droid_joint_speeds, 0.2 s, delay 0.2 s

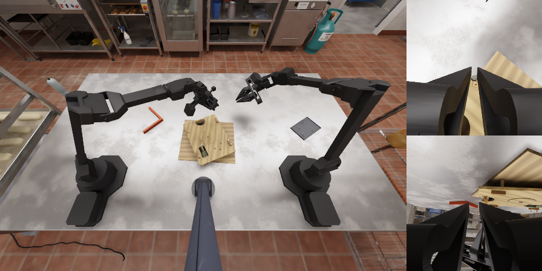R joints 16 24 97 61 70 56, 443 -188 870, -16 81 -57, -95 -29 -14, 11. L joints 57 32 69 8 45 -3, 383 -61 894, 23 -54 -81, -84 -52 10, 6. Head 0 60. Camera -93 0 1412, 50 0 -87, 0 -100 0

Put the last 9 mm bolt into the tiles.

[-0.27, -0.23, 0.26, -0.50, -0.11, -0.51, 0.84, 0.16, 0.10, 0.04, -0.13, -0.01, -0.13, 1.00, 0.00, 0.00]
